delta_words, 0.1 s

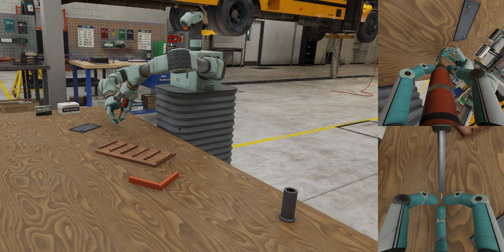R -370 460 1704, 37 74 -56, -93 33 -18, 14, tips 0 -15 133, 13 8 133, -13 8 132. L -323 353 1634, -38 76 52, -93 -32 -20, 25, tips 0 21 145, 18 -10 145, -18 -10 145. Base. Camera 502, 1 27 96, 100 -4 0

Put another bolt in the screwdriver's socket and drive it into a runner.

R away 1t500500500i500500500m501500500 L right 5 up 12 near 31 tipnear 4 cw 2 close 15t501475485i464520470m537517470
